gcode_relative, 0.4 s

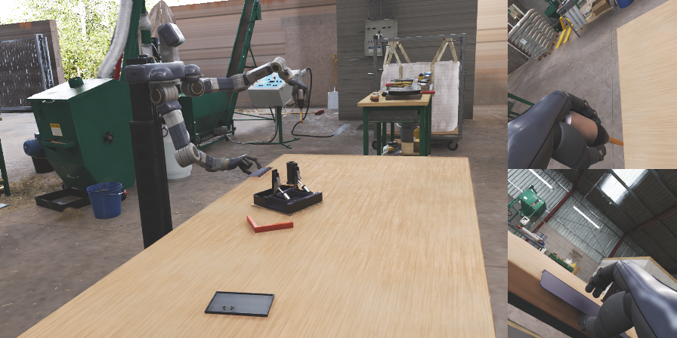R 453 -32 10, 81 -15 -57, 56 -10 82, 33, tips 15 23 124, 24 70 125, 6 70 125, -10 40 66, -21 39 59. L 653 310 300, 0 0 -100, -96 -30 0, 27, tips 15 -23 124, 24 -66 126, 7 -66 126, -10 -43 56, -22 -42 51. Base. Camera 935 -2326 580, -20 95 -23, 98 19 -6

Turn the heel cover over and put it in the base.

T1 G91 G1 X4.1 Y-0.1 Z18.2 A0.8 B5.1 C0.1 S16.2
T1 M100 (thumb) 0.5 9.1 -1.4
T1 M100 (index) -1.0 -5.2 -1.0
T1 M100 (middle) 0.0 -4.7 -1.6
T1 M100 (ring) 0.0 0.0 -3.9
T1 M100 (little) 0.5 -0.1 -3.2
T2 G91 G1 X0.0 Y0.0 Z0.0 A0.0 B0.0 C0.0 S12.4
